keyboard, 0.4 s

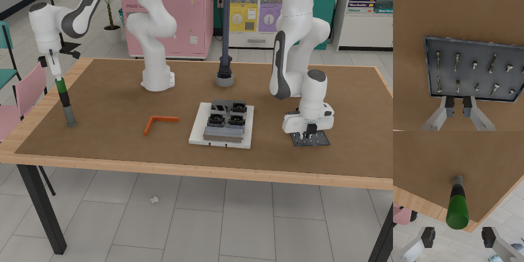R -608 677 1375, 1 100 0, 38 -1 -93, 62. L 426 902 1195, 0 100 0, 99 0 12, 11. Camera 939, -2 59 81, 100 3 0

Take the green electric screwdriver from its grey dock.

R> f26 w1 L> f16 s1
